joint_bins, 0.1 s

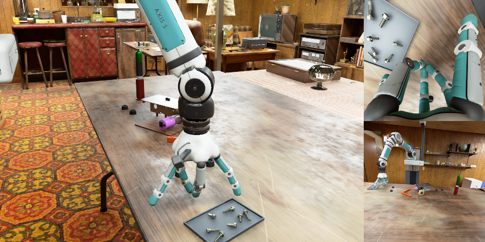R joints 32 56 96 0 27 -111, 514 -288 33, 0 0 -100, 19 98 0, 5, tips 0 -10 146, 102 -33 139, 6 9 146, -6 9 146, -93 -31 143. Torso joints 755. Base. Camera 230 -858 437, 38 86 -35, 92 -40 0

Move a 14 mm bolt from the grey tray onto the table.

127 128 129 127 127 106 0 128 128 128 128 128 128 128 128 128 128 128 128 128 128 128 128 128 128 128
